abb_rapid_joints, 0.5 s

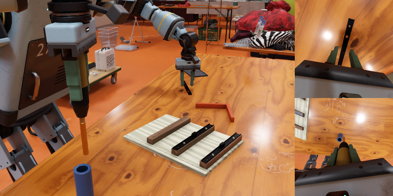R joints 131 65 -94 120 -77 97 37, 409 -307 297, 0 0 -100, 31 -95 0, 32. L joints 58 87 -65 97 -96 61 -53, 358 563 27, 0 -1 -100, -89 -45 0, 36. Torso joints 438. Base. Camera 719 -698 471, -38 85 -37, 91 41 -2
T_ROB_R: MoveAbsJ [131.2,65.3,-94.3,120.4,-77.0,96.5,37.2], vmax, fine, tool0;
T_ROB_R: g_MoveTo 32.0;
T_ROB_L: MoveAbsJ [58.4,87.5,-64.6,96.7,-95.8,61.3,-52.9], vmax, fine, tool0;
T_ROB_L: g_MoveTo 35.5;
Set_torso [437.8];
Set_base [0.0,0.0,0.0];

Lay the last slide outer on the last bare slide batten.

T_ROB_R: MoveAbsJ [131.3,65.3,-94.2,120.4,-76.9,96.6,37.2], vmax, fine, tool0;
T_ROB_R: g_MoveTo 0.0;
T_ROB_L: MoveAbsJ [57.4,86.3,-65.2,95.5,-96.6,59.8,-52.8], vmax, fine, tool0;
Set_base [-0.1,0.0,0.0];
